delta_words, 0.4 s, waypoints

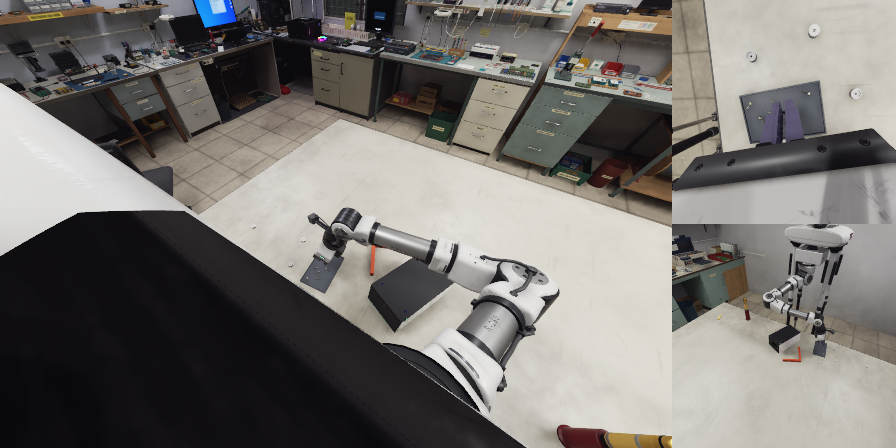R -52 643 406, -36 92 17, 42 0 91, 6. Base. Head 35 50. Camera 711, 0 77 64, 100 0 0

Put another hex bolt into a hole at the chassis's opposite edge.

R right 82 up 65 near 58 tipaway 10 ccw 1 tipleft 23 close 6 E499500
